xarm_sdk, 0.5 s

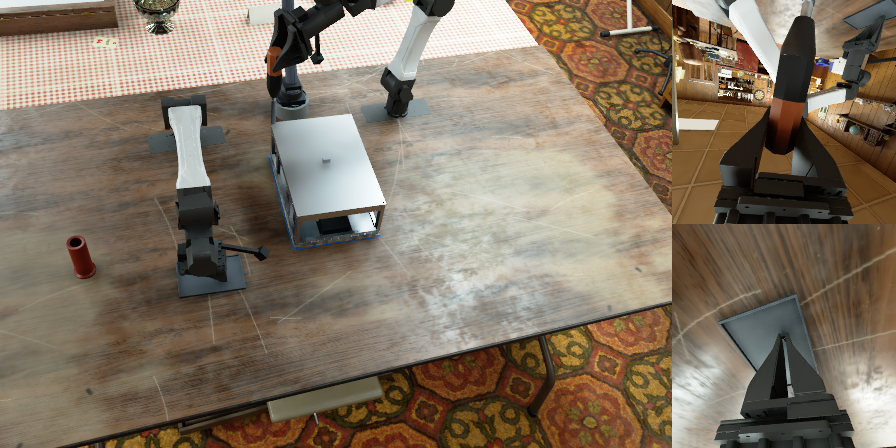R 530 -290 777, -1 1 -100, 98 -20 -1, 6. L 172 -97 1069, 27 -91 -32, 96 28 1, 34. Camera 1401 -410 2071, -58 25 -78, 29 95 9
right.set_servo_cartesian([529.6, -290.1, 776.7, -179.5, -0.5, 78.5])
right.set_gripper_position(67)
left.set_servo_cartesian([171.5, -97.4, 1069.1, 178.9, 71.1, 105.4])
left.set_gripper_position(383)

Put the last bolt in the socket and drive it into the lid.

right.set_servo_cartesian([530.0, -290.8, 778.5, -179.6, -0.3, 78.5])
right.set_gripper_position(237)
left.set_servo_cartesian([171.7, -97.5, 1069.2, 179.0, 71.1, 105.6])
left.set_gripper_position(269)
